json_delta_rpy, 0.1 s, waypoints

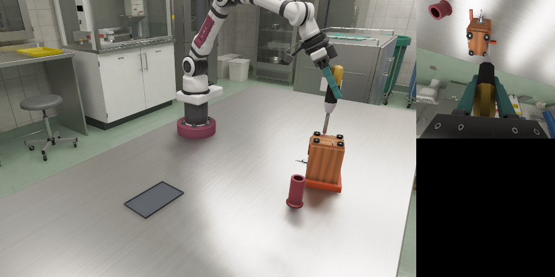R 558 -44 284, 50 15 -85, -27 96 0, 34. Camera 745 -935 530, -53 73 -43, 81 59 0

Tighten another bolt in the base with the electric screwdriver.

{"arm": {"position": {"x": 0.0, "y": -0.1, "z": -1.0}, "rotation": {"roll": -1.1, "pitch": -0.2, "yaw": 0.1}, "grip": 0.01}}
